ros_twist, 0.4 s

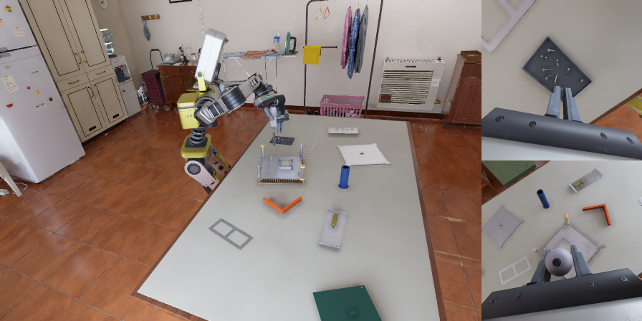R 407 -236 314, 40 -41 -82, -71 -71 0, 35. L 467 100 73, -1 0 -100, -99 -16 1, 7. Base. Camera 296 -1560 873, -6 85 -52, 100 1 -9

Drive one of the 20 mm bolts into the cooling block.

right_twist: {linear: {x: 0.000, y: 0.000, z: 0.000}, angular: {x: 0.00, y: 0.00, z: 0.00}}
right_gripper: {position: 0.015}
left_twist: {linear: {x: -0.015, y: -0.031, z: -0.022}, angular: {x: 0.01, y: 0.00, z: 0.15}}
left_gripper: {position: 0.009}
cmd_vel: {linear: {x: 0.000, y: 0.000}, angular: {z: 0.000}}
